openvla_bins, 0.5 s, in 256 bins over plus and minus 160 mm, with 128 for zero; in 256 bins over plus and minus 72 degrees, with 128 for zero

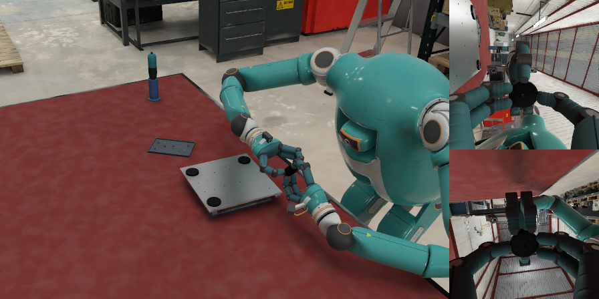R 181 59 1369, 55 56 -62, 83 -30 47, 33, tips 0 -26 129, 12 24 131, -12 24 131. L 178 55 1371, -45 -67 59, 14 -70 -70, 32, tips 0 25 130, 12 -24 131, -12 -24 131. Base. Camera 913, 2 -86 -52

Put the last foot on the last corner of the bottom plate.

128 128 128 128 128 128 36 128 128 128 128 128 128 128 128 128 128 128 128 128 128 128 95 128 137 129 128 120 129 128 119 128 128 128 128
